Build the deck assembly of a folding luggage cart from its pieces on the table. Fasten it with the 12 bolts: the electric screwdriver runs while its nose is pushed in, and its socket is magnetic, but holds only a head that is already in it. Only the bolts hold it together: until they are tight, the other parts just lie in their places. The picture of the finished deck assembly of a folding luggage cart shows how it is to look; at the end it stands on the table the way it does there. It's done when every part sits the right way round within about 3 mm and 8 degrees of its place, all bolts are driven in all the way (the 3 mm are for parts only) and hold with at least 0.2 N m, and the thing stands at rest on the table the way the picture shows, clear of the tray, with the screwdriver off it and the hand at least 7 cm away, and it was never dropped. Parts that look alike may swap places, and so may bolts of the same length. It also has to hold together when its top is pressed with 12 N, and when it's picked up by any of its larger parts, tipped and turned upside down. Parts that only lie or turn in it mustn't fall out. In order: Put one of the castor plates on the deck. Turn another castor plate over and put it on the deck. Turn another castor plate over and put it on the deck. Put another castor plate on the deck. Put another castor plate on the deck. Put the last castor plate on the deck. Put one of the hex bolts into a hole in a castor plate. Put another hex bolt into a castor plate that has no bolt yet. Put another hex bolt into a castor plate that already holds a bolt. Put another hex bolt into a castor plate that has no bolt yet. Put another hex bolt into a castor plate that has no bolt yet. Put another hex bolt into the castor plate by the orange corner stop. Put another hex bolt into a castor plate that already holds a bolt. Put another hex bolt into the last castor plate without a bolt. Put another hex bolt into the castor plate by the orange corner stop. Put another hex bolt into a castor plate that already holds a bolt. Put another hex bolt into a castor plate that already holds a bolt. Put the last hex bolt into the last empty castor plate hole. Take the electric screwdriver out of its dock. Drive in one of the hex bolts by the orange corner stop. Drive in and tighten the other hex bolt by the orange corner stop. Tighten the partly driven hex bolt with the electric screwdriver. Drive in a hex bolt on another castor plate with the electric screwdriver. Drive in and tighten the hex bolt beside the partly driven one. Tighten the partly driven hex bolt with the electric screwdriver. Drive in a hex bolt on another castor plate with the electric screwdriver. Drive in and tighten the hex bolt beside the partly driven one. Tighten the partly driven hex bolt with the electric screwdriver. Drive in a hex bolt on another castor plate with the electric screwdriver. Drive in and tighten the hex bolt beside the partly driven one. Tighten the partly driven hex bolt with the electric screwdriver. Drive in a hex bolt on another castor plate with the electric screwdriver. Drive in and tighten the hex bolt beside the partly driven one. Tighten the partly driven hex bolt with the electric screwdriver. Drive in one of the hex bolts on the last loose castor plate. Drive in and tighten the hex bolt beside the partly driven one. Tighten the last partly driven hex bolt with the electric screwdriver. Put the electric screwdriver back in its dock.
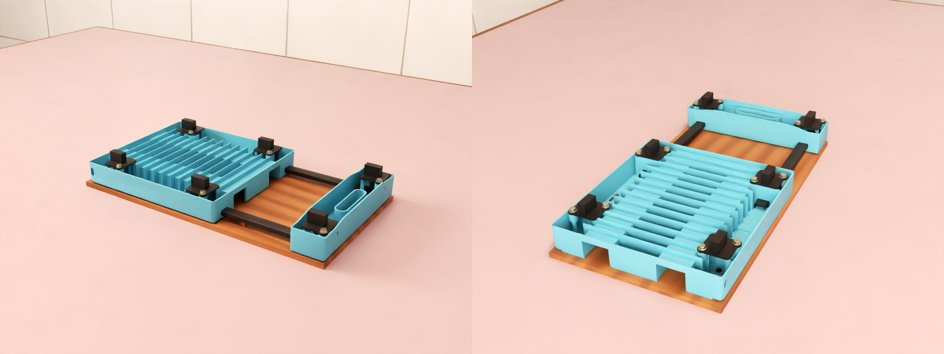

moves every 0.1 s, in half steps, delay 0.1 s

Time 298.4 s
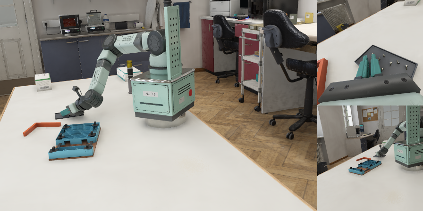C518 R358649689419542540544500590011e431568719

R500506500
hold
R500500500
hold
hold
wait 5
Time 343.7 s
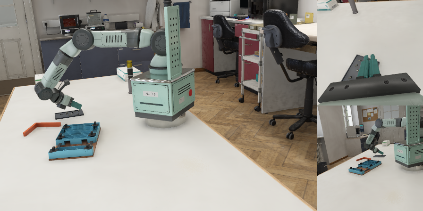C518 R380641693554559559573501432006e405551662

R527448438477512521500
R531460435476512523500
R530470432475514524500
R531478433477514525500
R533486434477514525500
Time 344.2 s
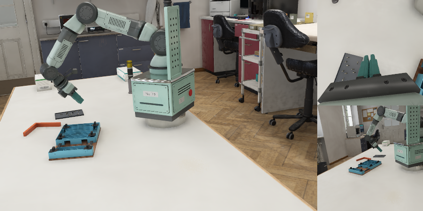C518 R388630676545580539565500424006e412523665

R533492434477514525500
R533498436479514526500
R533500436481512527500
R533500434478512528500
R533502436480512529500
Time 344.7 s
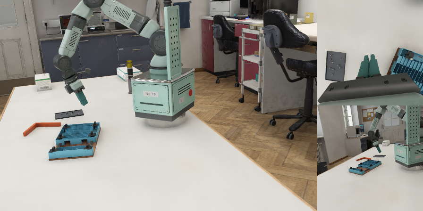C518 R396629659527595519556500417006e421507666

R534502438480514529500
R536504439482512529500
R536508439482512529500
R536514439484512528500
R535518441484512528500
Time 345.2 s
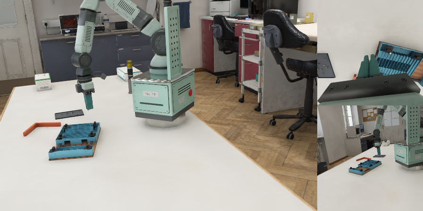C518 R405631642501600501546500411006e429496659

R535518441484512528500
R532514448487510527500
R522510461491508522500
R513508477494506515500
R504504489
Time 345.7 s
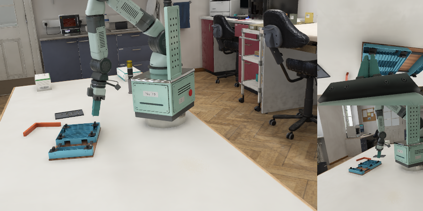C518 R413634629478597491538499407006e435496629

R501502496499500502500
R500500500
hold
hold
hold
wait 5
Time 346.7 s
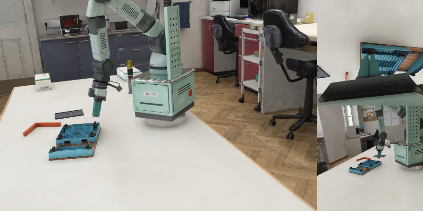C518 R414635628476597490537499407006e435497625

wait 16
R502504501
R506508502499500502500
R512516507
R518524509500500504500
R516528509500500504500
R510526506
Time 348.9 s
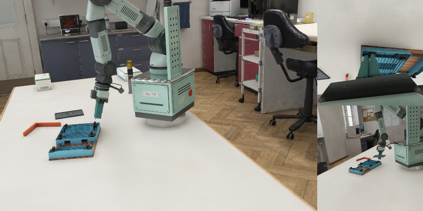C518 R416638629475596490537500407006e433501622

R504518501
R500512500
R500506500
hold
hold
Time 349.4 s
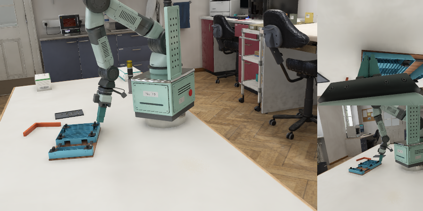C518 R417643630474596490537500407006e431507619

hold
hold
Re490496526
hold
hold
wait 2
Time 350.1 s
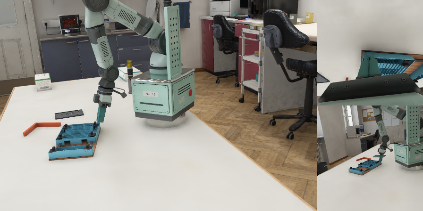C518 R417643630474596490537500407006e429506622

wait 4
R500502500
hold
R500502500
R500502500
R500502500
R500502500
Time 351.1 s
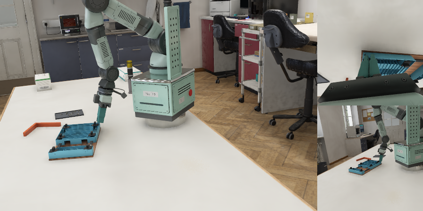C518 R417643630474596490537500407006e429506622

R500504500
hold
R500502500
R500502500
hold
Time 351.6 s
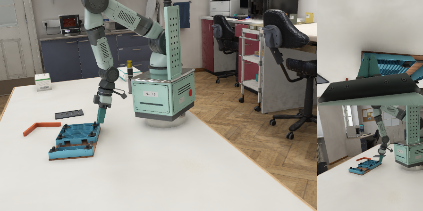C518 R417644630474596490537500407006e429507622

R498502499
R498504499
hold
hold
hold
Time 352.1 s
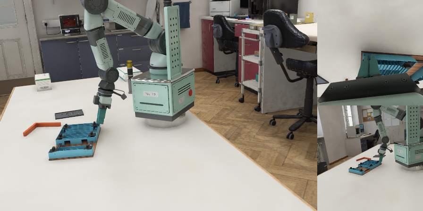C518 R417644630474596490537500407006e428508621

hold
hold
Re483496543
hold
hold
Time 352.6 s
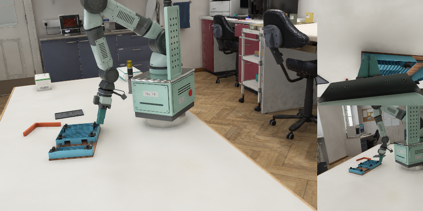C518 R417645630474596490537500407006e427508625

R501500498
hold
hold
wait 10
R501500498
hold
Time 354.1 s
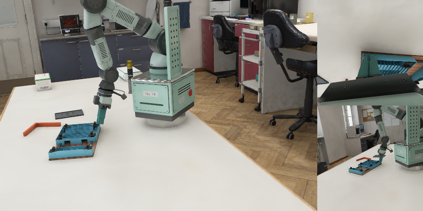C518 R417645630474596490537500407006e426507627

hold
hold
hold
hold
hold
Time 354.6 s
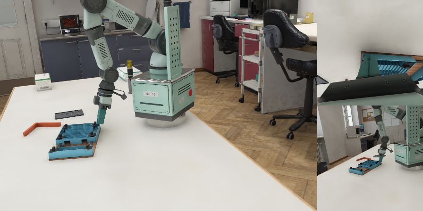C518 R417645630474596490537500407006e426507627

hold
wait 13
R499500502
hold
hold
hold
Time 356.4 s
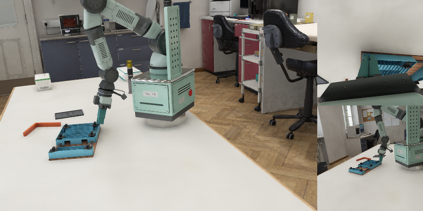C518 R417645630474596490537500407006e426507627

hold
hold
Re496500511
hold
hold
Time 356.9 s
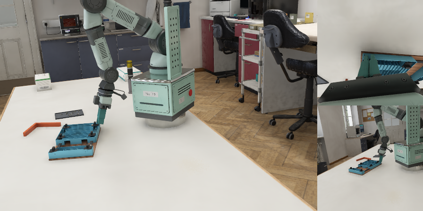C518 R417645630474596490537500407006e426507628

hold
hold
hold
hold
hold
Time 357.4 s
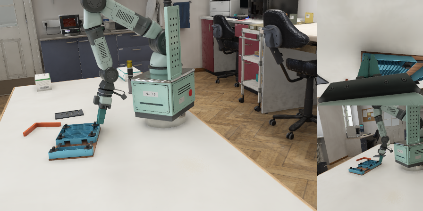C518 R417645630474596490537500407006e426507628

hold
hold
hold
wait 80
R500500500500500500514
R500500500500500500503
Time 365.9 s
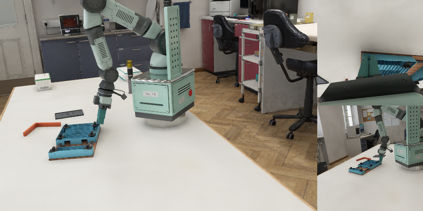C518 R417645630474596490537500407006e426507628

R500498500
R500496500
R500492500
R500488500
R497480503501498498500
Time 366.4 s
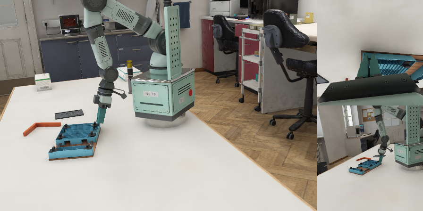C518 R417643630474596490537500407008e426506628

R493472508501492496500
R486464514503486493512
R479460520505480487500
R472456526509476482500
R468456532512472481500
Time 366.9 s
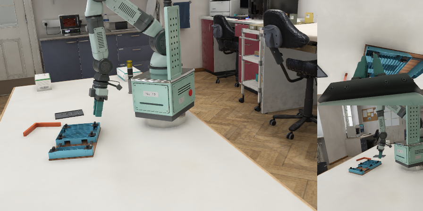C518 R414635633482598490548500412020e431497637

R467462534514470482500
R467468534513470484500
R468472532513470484500
R469476533515470484500
R469480533517470485500
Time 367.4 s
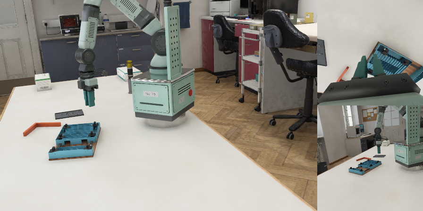C518 R405625642499600500570500429020e434491657

R470484531517470485500
R469486533519470486500
R471490534518470488500
R469494533519470490500
R469496535521470491500
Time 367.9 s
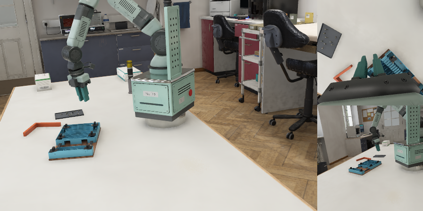C518 R397621651510598517587500451020e431494660

R469498533521472491500
R471498536520470493500
R471500534522470494500
R469500533521470496500
R469500535521470496500
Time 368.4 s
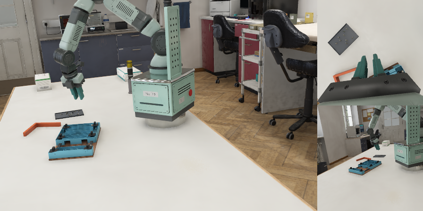C518 R389621660509592538597500477020e427499656

R471500536522470498500
R469502535522470500500
R469504533522470500500
R471504536523470501500
R471506536523470503500
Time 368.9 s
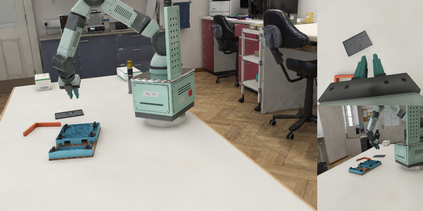C518 R381621670498583556600500504020e424503651

R471510536522470505500
R471510536522470505500
R471514536521470506500
R471518536520470508500e484530481
R471524536520470508500
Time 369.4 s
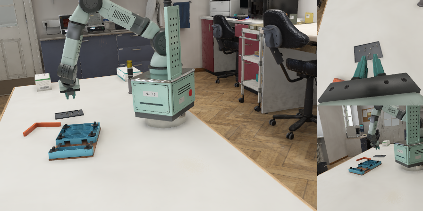C518 R373624680477570568595500531020e421508643

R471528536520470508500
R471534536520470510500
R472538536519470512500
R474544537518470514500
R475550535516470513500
